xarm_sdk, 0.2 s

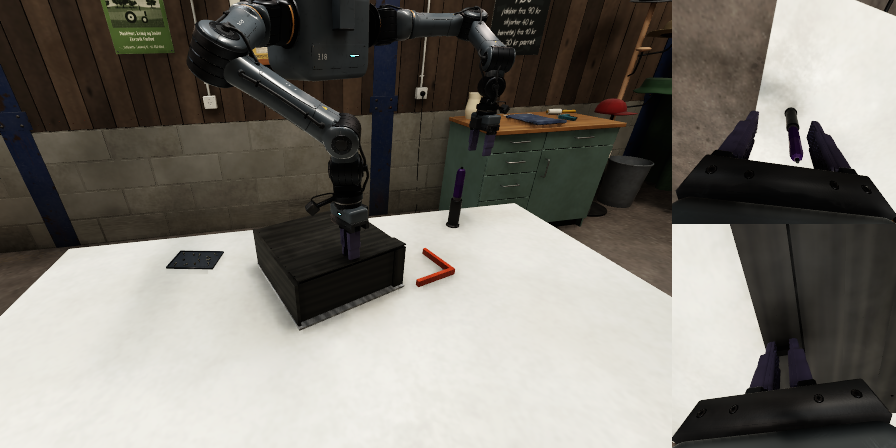R 460 -300 146, 10 -2 -100, -98 19 -10, 17. L 413 370 267, 0 -1 -100, 91 -42 0, 68. Base. Camera 958 -766 581, -68 57 -46, 65 76 -2
right.set_servo_cartesian([459.7, -299.5, 146.3, -174.3, -0.1, -100.8])
right.set_gripper_position(152)
left.set_servo_cartesian([413.2, 369.7, 267.4, 179.8, 0.3, 64.9])
left.set_gripper_position(613)
base.move(0.0, 0.0, 0.0)

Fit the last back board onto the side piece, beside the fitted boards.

right.set_servo_cartesian([459.8, -299.5, 143.3, -174.5, 0.0, -100.8])
right.set_gripper_position(1)
left.set_servo_cartesian([413.5, 369.8, 267.6, 179.8, 0.3, 64.9])
base.move(0.1, -0.2, 0.0)
